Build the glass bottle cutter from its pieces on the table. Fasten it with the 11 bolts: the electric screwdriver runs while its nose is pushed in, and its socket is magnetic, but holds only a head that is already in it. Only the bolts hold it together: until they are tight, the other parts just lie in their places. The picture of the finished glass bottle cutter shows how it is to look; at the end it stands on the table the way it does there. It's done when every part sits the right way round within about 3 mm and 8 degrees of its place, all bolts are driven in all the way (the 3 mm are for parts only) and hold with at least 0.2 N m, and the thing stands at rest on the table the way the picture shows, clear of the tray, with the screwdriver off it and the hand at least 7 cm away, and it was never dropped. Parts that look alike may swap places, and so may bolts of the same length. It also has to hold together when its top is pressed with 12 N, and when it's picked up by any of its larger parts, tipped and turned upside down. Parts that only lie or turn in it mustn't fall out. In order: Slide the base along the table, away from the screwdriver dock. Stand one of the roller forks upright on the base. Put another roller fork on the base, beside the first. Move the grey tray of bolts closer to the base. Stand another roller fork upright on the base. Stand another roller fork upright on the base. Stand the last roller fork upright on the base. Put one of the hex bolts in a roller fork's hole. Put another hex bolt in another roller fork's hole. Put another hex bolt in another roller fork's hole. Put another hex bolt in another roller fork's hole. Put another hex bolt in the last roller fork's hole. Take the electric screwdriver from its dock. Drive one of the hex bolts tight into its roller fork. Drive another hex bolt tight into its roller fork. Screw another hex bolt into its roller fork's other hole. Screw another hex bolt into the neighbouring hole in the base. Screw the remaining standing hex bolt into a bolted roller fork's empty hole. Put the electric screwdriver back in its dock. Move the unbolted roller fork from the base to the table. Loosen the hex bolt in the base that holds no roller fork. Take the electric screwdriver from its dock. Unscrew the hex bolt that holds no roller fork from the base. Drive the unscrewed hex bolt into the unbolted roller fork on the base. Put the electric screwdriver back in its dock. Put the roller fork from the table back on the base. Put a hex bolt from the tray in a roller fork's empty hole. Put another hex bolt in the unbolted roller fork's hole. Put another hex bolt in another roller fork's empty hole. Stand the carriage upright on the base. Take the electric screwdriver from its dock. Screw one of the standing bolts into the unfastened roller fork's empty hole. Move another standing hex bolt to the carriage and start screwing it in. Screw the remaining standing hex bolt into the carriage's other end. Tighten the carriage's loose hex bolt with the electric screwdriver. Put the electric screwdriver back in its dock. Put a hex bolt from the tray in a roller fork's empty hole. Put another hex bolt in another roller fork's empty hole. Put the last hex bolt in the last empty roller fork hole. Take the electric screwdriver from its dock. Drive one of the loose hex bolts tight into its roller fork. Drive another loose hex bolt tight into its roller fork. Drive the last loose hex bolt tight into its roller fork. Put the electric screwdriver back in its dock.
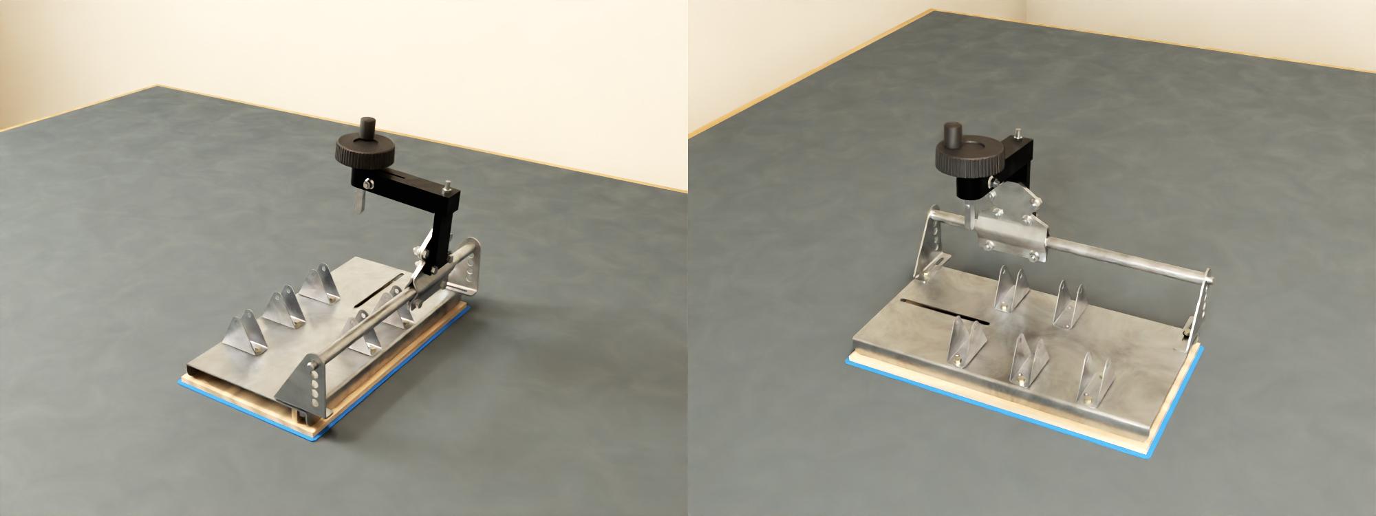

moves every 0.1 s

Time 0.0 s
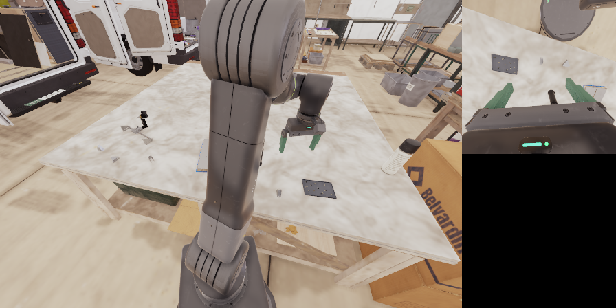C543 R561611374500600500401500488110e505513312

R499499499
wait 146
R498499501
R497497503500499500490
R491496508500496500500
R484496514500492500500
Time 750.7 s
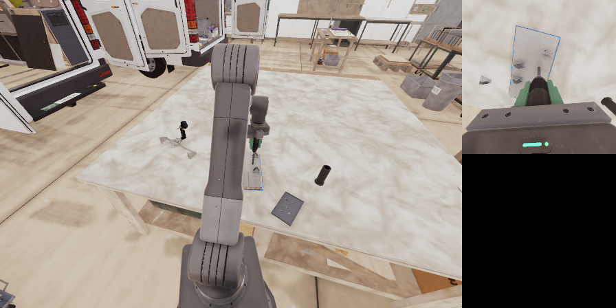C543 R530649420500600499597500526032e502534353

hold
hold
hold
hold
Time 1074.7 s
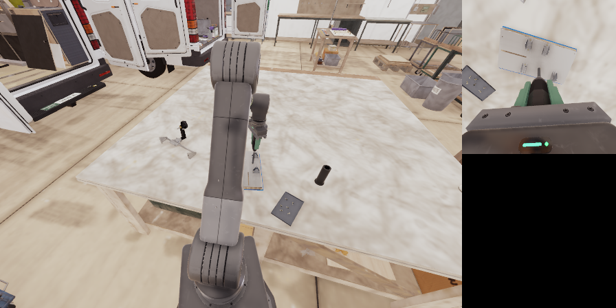C543 R530646419499600499480500598032e502532350

R500498500500556500500
R500498499500557500500
R500499499500557500500
R500499499500556499500
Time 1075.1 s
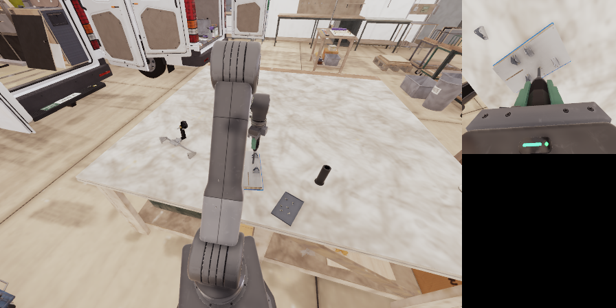C543 R530646419499600500559500581032e502532350

R500499499500556499500
R500498498500556500500
R500498498500548500500
R500498498500527500500
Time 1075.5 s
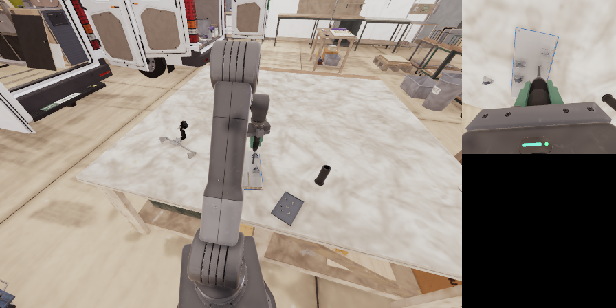C543 R530646419500600501599500516032e502532350

hold
hold
hold
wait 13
R499499500
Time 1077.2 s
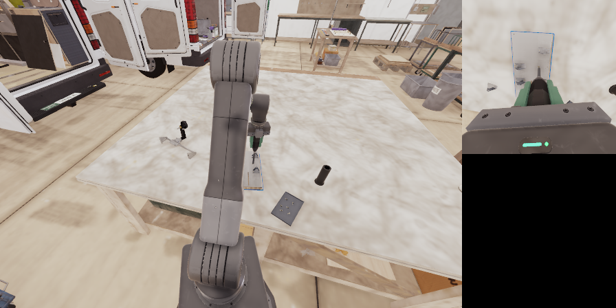C543 R530647419500600501600500509032e502532350

R498499502
R498500504
R499500502
R500501500500498500500
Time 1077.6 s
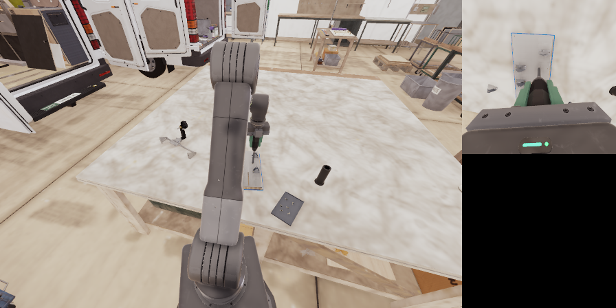C543 R530647420500600501600500509032e502533351

R500500499500493500500
R499500499500487500500
R499499500500481500500
R499499500500478500500
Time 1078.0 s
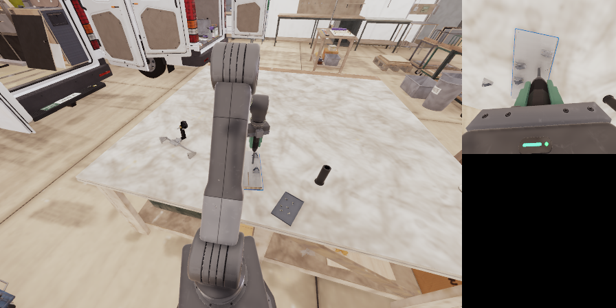C543 R530648421500600500596500526032e502533352

R499499500500476500500
R499499499500474500500
R499498498501474500500
R499498497501475500500
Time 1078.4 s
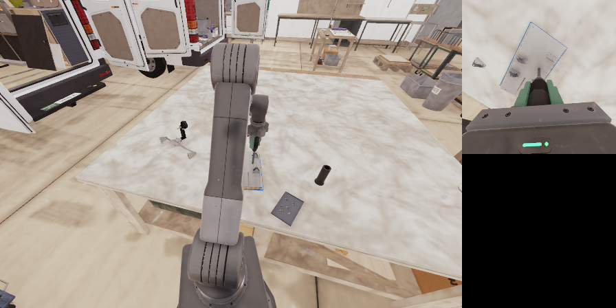C543 R529648421499600500580500560032e502534352

R500498498500475500500
R500499499500474500500
R500499500500474500500
R500498499500474500500
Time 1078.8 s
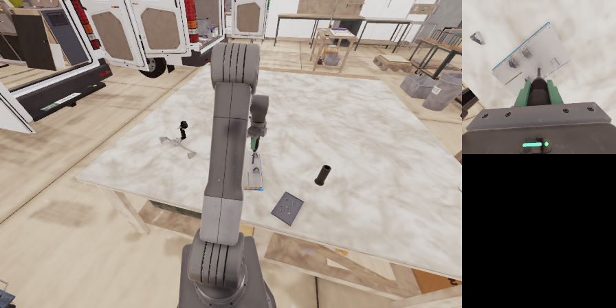C543 R529648420499600500556500583032e502534352

R499499499500474500500
R498499499501475500500
R498499499501475499500
R499499498500474500500
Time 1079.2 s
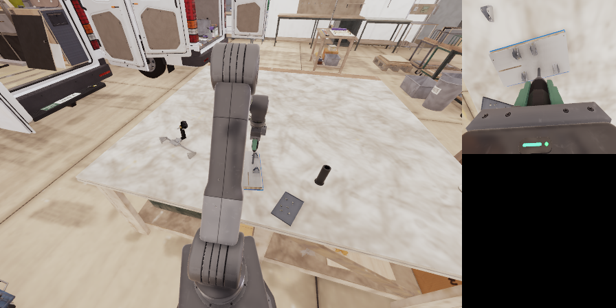C543 R529648420500600500517500599032e502534352

R500499498500474500500
R500499499500474500500
R500499499500475500500
R500499500500470500500
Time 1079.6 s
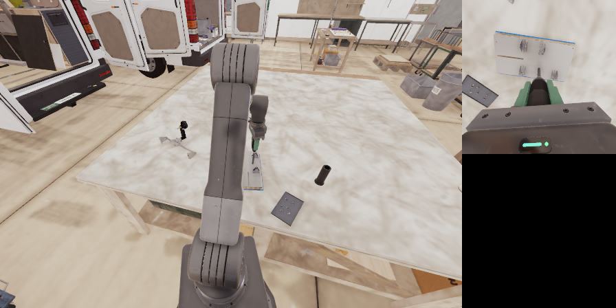C543 R529649420500600500478500598032e502534352

R500498500500459500500
R499498499501450500500
R499499499501447500500
R499499499501446500500
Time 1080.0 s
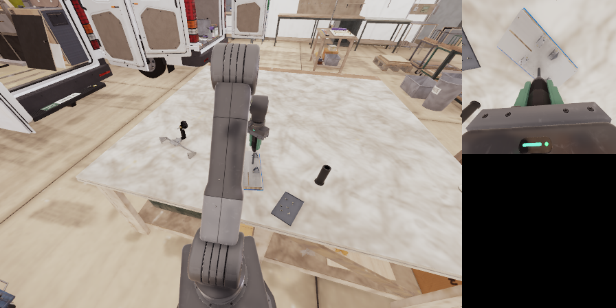C543 R529649420500600499428500570032e502534352

R499499500501446500500
R499499499501446500500
R500500499501446501500
R500500500501446501500
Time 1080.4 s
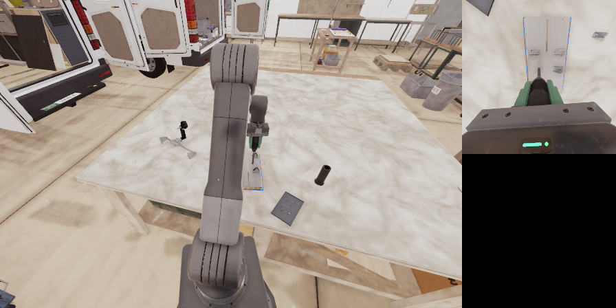C543 R530649420501600499401500487032e502534352

R499500500501446500500
R499500499501445500500
R499499499501445501500
R499499500500446501500
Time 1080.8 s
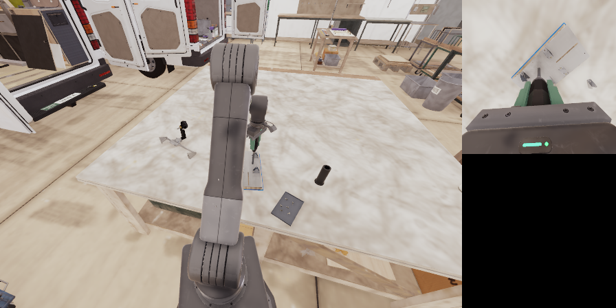C543 R530649420501600499440500420032e502534352

R499499500500446501500
R500499499501446501500
R500499499501446501500
R499500499500446500500
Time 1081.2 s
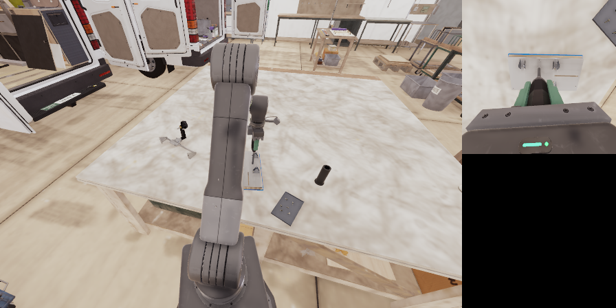C543 R530649420501600500506500400032e502534352

R499500499500446500500
R499500499500446501500
R499500499500446501500
R499500498500454500500
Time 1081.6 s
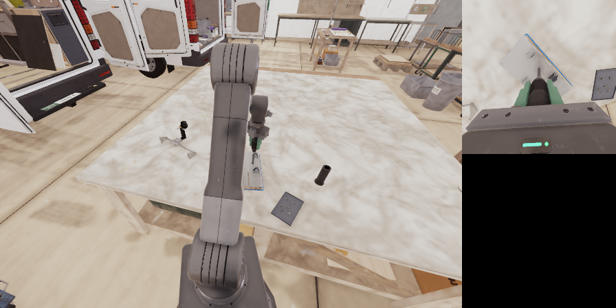C543 R530649421501600500582500442032e502534352

R499500498500474500500
hold
hold
hold
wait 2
